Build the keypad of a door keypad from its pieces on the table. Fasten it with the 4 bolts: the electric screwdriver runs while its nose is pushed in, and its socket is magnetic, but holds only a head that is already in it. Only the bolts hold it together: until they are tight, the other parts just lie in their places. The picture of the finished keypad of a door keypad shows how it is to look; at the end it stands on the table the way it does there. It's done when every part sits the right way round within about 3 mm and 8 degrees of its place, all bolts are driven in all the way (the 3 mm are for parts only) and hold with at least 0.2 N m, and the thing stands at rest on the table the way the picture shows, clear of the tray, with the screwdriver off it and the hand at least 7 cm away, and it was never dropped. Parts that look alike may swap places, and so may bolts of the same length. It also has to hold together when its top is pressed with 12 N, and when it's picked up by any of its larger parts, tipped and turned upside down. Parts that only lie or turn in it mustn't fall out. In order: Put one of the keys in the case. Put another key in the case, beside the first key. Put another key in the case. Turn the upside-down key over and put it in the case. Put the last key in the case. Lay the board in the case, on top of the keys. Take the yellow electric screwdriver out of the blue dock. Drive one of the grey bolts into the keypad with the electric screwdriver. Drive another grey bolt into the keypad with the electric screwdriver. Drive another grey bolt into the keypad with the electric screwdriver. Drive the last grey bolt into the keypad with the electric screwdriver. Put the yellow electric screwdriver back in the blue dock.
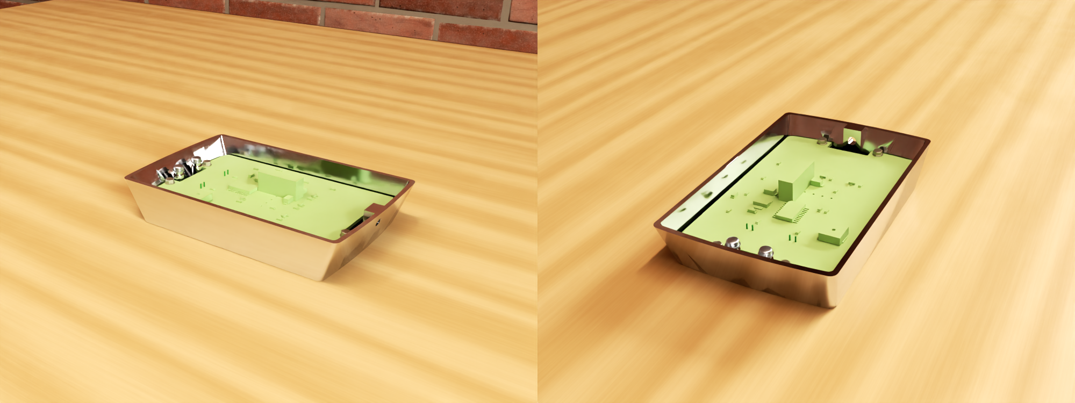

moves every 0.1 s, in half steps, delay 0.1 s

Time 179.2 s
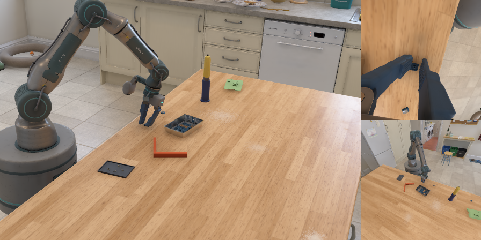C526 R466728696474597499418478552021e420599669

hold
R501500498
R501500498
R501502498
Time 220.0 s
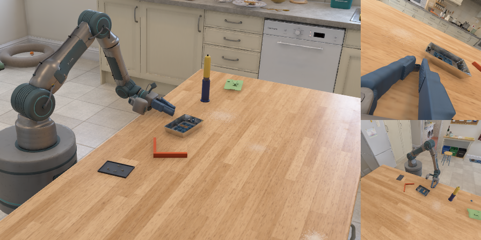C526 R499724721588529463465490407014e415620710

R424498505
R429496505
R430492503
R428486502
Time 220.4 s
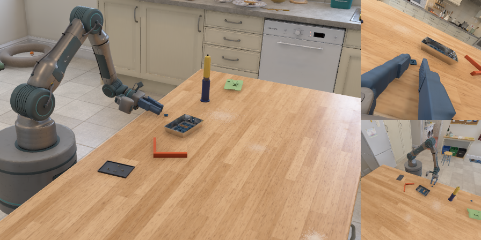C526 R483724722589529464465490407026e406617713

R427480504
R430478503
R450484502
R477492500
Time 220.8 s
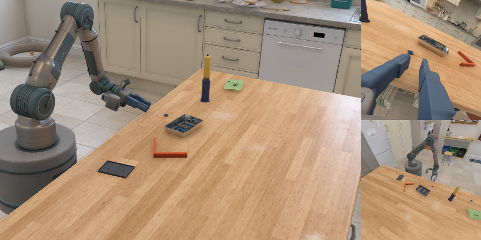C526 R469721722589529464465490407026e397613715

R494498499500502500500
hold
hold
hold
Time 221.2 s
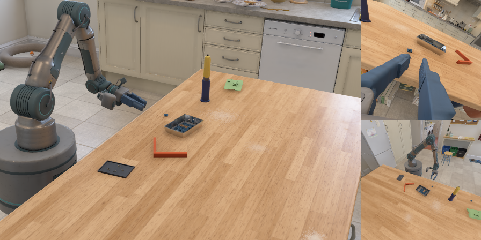C526 R466720723588529463464490407026e395613715

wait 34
R501494498501500503500
R503488499501500506506
R509484496506504518500
R519484496511506535514
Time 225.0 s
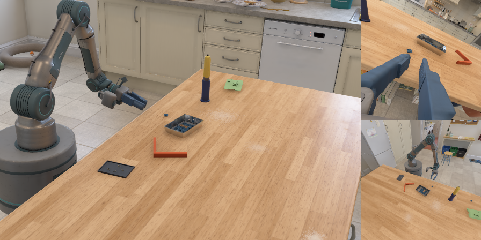C526 R466719723587532463465490407032e395611713

R531488491517510553500
R540494489523510566505
R544498490526512572500
R546496491527512574500
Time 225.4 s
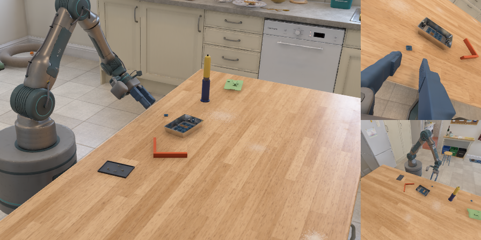C526 R473717721565567463463486408044e398600698

R546496491526510572500
R545496493527510574500
R538502493524508567500
R529508495523506557500
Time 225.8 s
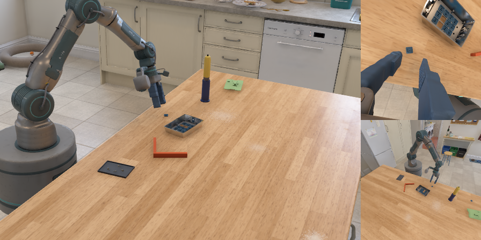C526 R483717719519595474463483409044e410599686

R517510496516504538500
R507508497510502522500
R498504499
hold
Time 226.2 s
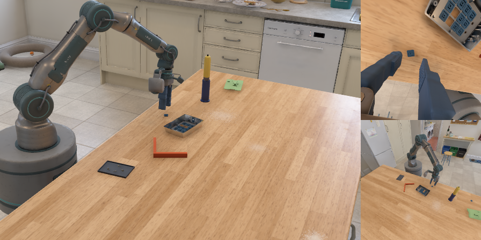C526 R487719718494598483465482408044e423606684

hold
hold
R498498499
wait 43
R498498499500500500493
R506502501498488496500
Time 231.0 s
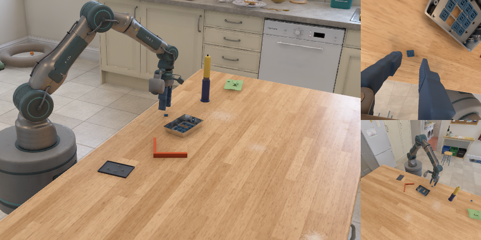C526 R487720718494598483465482408044e423607684

R517508506496474491478
R527516510493460484500
R531524510491452480500
R524522508492462486500
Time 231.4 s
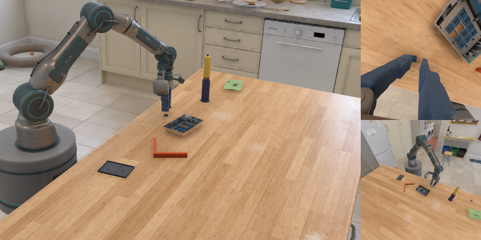C526 R492723720505598480484481403021e423608686

R511518505495478492500
R504512500
R500512500
R498510499
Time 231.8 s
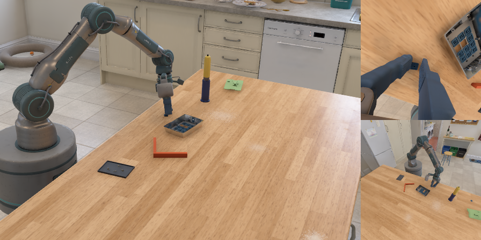C526 R494727721513597478497478402021e423609689

R498510499
R499504502
R498502503
R498500503
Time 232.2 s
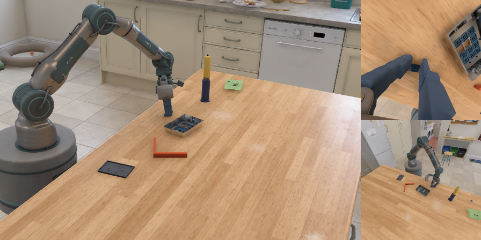C526 R495729721513597478497478402021e424610689

R499502502
R499502502
R497502501
hold
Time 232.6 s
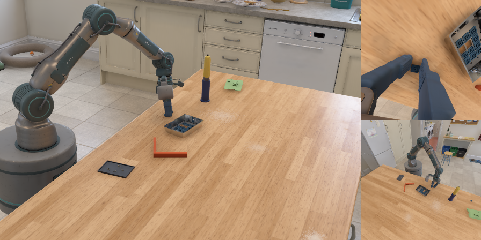C526 R495729722513597478497478402021e424611690

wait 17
R496500500497500498500
R496500500491500499496
R496500500490502501500
R497502498493502500500
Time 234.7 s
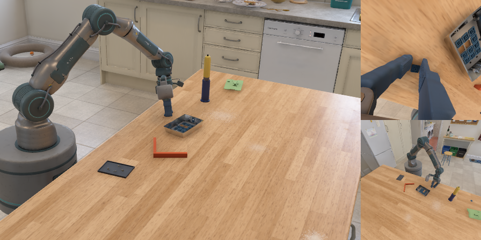C526 R495729722514596476497476403021e424612691

hold
hold
hold
hold
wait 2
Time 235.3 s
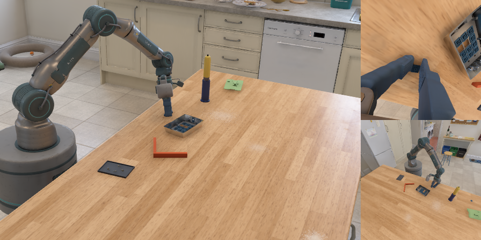C526 R494729722513595472496473404018e425613692

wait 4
R498500499
R498496499
R498492499
R498486499
R498480499
R499474497
R499468494500500500497
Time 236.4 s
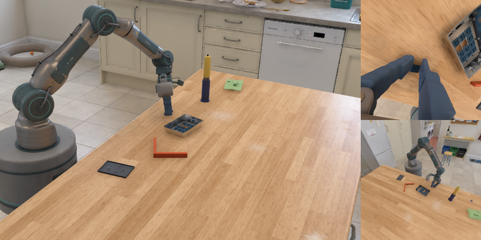C526 R495728722513595472496473404018e424612691

R503456488500504500509
R509452478500514500500
R524462454502530501500
R538476432502542501500
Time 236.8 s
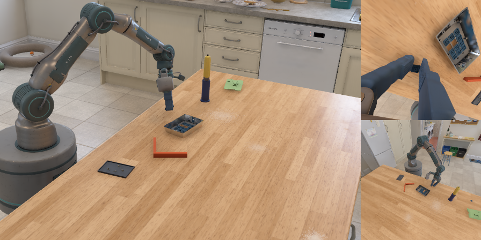C526 R496720719512595472492473404018e423609689

R546490411502552501500
R547496406500554500500
R540502417498550499500
R531504435497540498500
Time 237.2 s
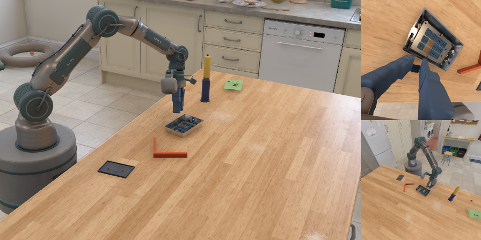C526 R505717703502596471460474412018e430611681

R518508459497524498500
R508508479498512499500
R500504493
hold
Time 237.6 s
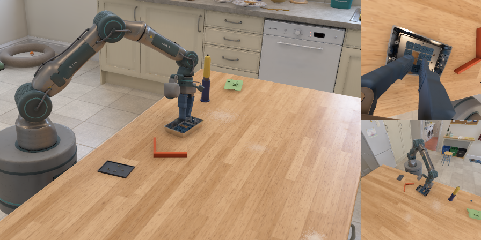C526 R510719694496595470443473422018e435615678

hold
hold
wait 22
R500502500
R501512498503500499500
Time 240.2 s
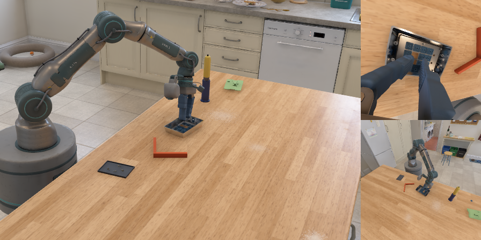C526 R510719694496595470443473423018e435615678

R502522497504498498500
R500528496508498495500
R499526497508498495500
R499516497
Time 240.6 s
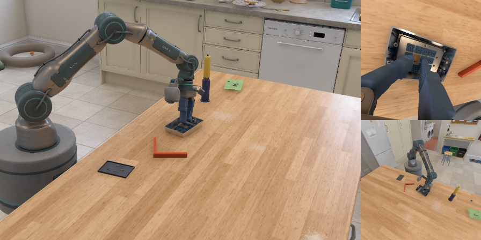C526 R511724693497596472443476422018e436615677

R498508499
hold
hold
hold
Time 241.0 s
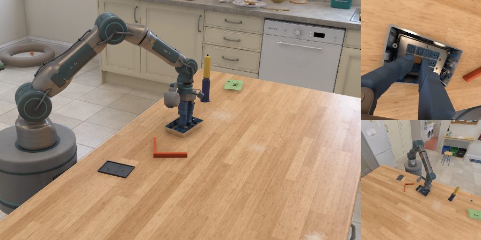C526 R511727693498597474443478421018e437616677

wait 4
R497496498
hold
R495496497500500500514
R497496498500500500503
hold
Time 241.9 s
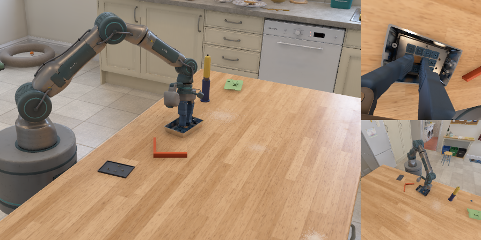C526 R511727693498597474443478421019e437615677

R498500499
R497496498
R497488498
R497482498
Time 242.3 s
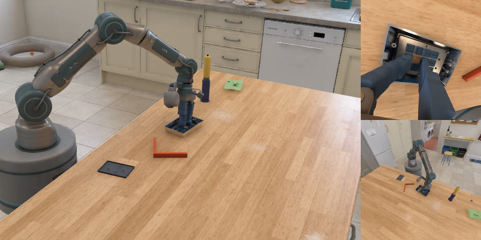C526 R511727693498597474443478421021e436615677

R498476496
R496472495500500500507
R496468495
R495468497501500498514
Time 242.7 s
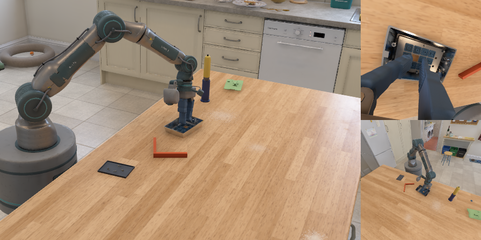C526 R510723692498597474443478421021e435613676

R495472497
R495480497
R497488498
hold
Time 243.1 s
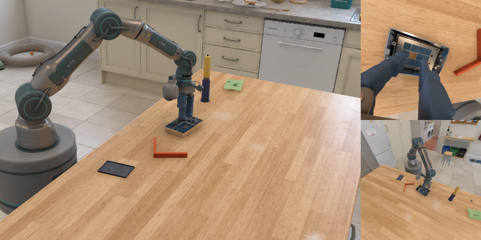C526 R510717692499597475443479421035e433611675

hold
hold
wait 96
R492496505
R484494511
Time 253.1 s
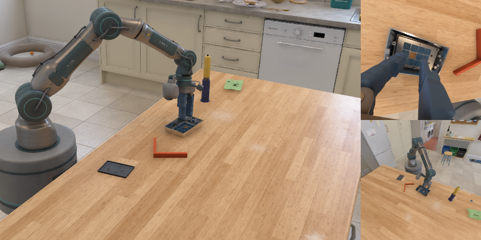C526 R510717692499597475443479421035e433611674

R464494527502502501505
R445496546504502505500
R431496561506500506509
R423498567507500504500
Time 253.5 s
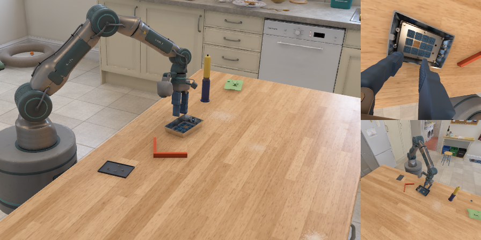C526 R502717699497597476443479421044e430608676

R417498569507502504500
R416496568507502504500
R417498569507502507500
R419498570507502507500
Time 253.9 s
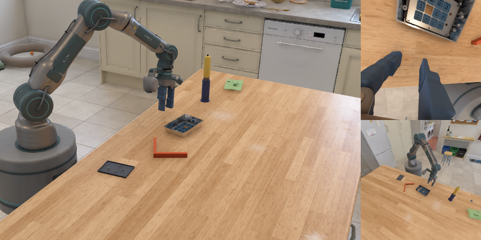C526 R485717713495598480443481420044e422604681

R425504564507502507500
R435506556507502504500
R452508539
R472508523503500502500
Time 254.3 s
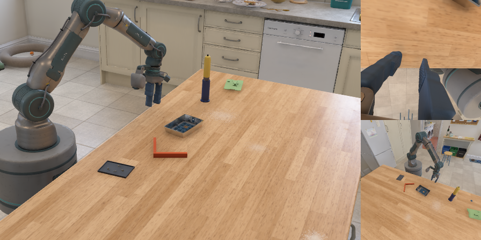C526 R471718725491598485442482420044e415602685

R488506509
R496502502
hold
hold
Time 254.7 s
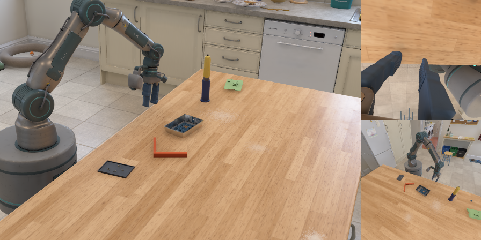C526 R468720727490598486442483420044e415602686

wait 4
B500501500
B500506500
B500515500
B500524500
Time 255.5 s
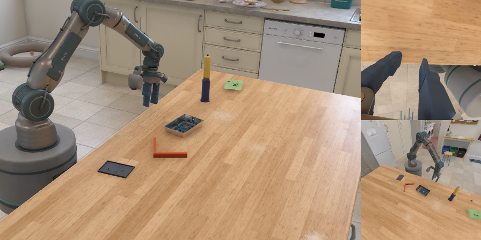C526 R469720728490598486442483420044e415602687

B500533500
B500541500
B500548500
B500555500
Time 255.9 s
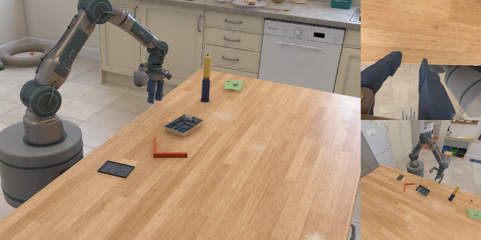C526 R474720739490598486442483420044e421602699

B500561500
B500566500
B500569500
B500572500
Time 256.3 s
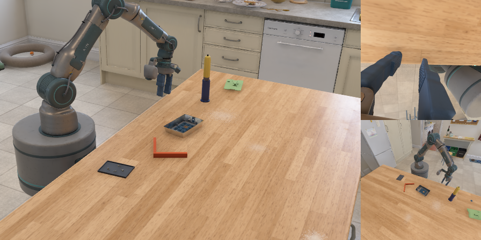C526 R485720762490598486442483420044e431602721

B500574500
B500574500
B500573500
B500571500
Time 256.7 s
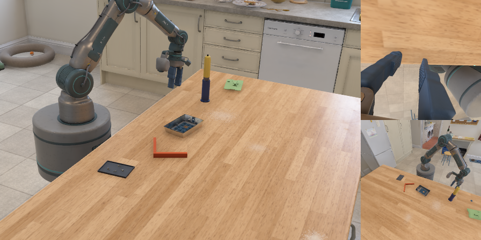C526 R498720789490598486442483420044e444602748

B500568499
B500564499
B500559500
B500552500
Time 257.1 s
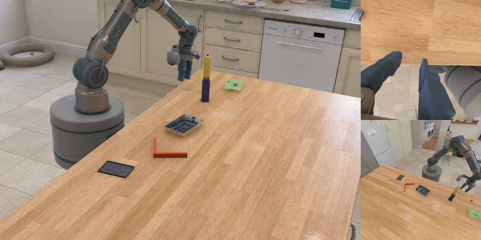C526 R510720814490598486442483420044e456602773

B500545500
B500537500
B500529500
B500520500
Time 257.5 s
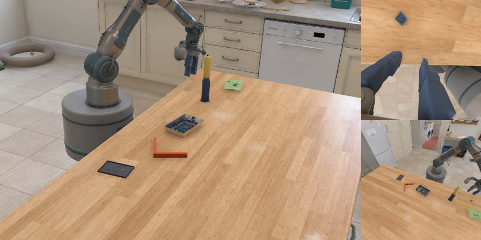C526 R518720832490598486442482420044e464602791

B500511500
hold
hold
hold
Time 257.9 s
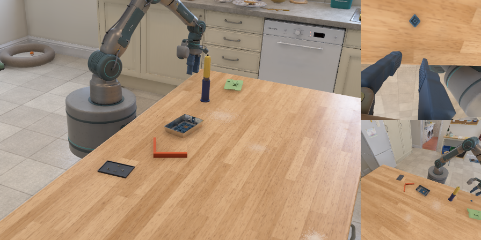C526 R521720837490598486442482420044e467602796

hold
R497498501
hold
hold
hold
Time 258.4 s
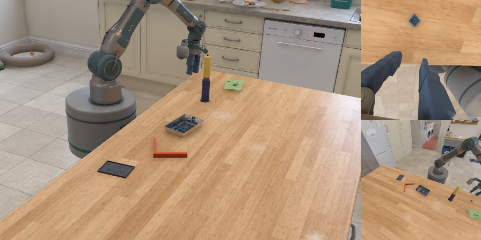C526 R521720837490598486442483420044e467602796

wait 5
R499496497
R506490494
R517484487
R542482474
R565488460
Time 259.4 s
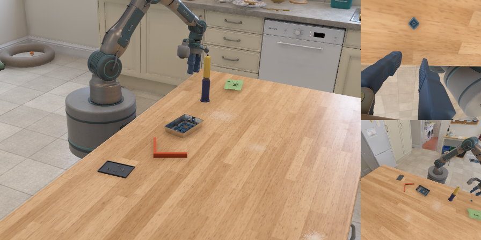C526 R523718835490598486442483420044e467602795

R575498455
R568506462
R544510475
R520508487
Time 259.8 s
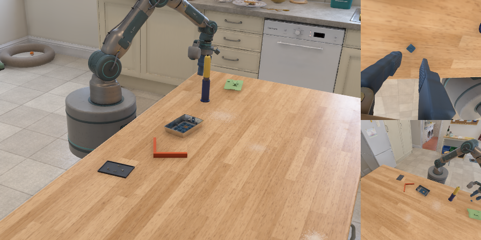C526 R537718828489598486442482420044e475606792

hold
hold
R497498501
hold
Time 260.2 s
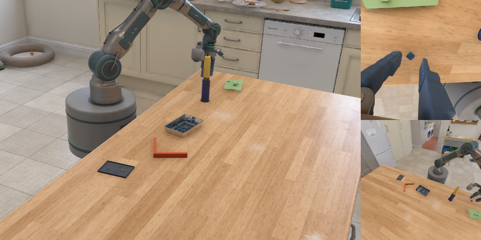C526 R540719826490598486442483420044e477607792

hold
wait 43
R500498500501494498497
R504500500502478497500
R511504502501458494490
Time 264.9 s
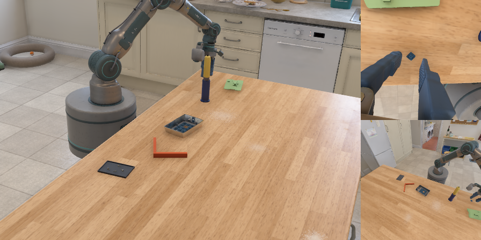C526 R540720826491599486445483418041e477607792

R516508505502436489500
R519510507501424487495
R518510509497418486500
R515510510494418487494
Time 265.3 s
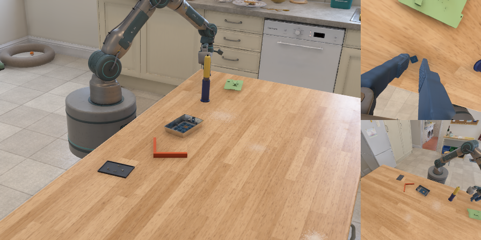C526 R544722827505599486487486402028e475606793

R514512511491422488500
R512512507491436488500
R507512504494460491500
R500512500498482496500
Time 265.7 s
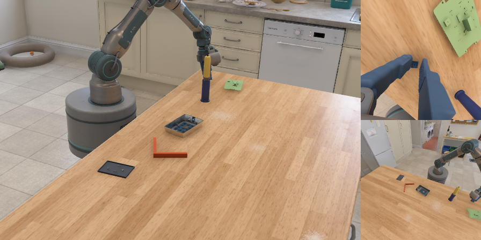C526 R547725830520597486535480409021e473605794

R498512499499494497500
R498512499
R497510501
R497506501
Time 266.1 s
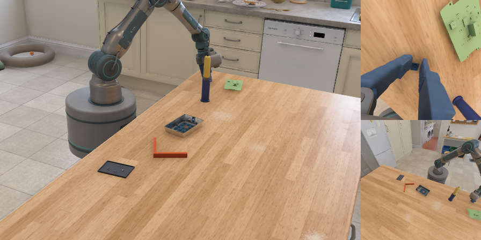C526 R547728830522597486539478411021e473606795

R497502501
R499500502
R499500502
R497500501
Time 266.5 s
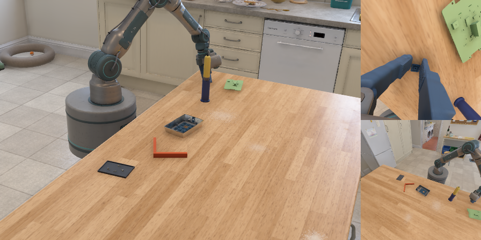C526 R547729830522597486539478410021e473606796

R497502501
hold
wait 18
R497502501500500500500
R497502501495502497500
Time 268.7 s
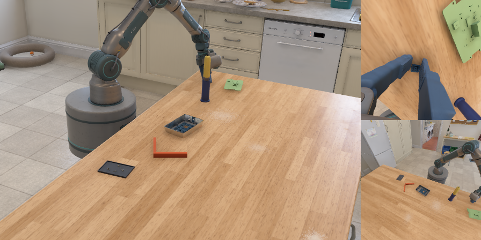C526 R547729830522597486539478411021e474607796

R497502501490502496495
R498502499493502496500
R498502499497500498500
R499502497
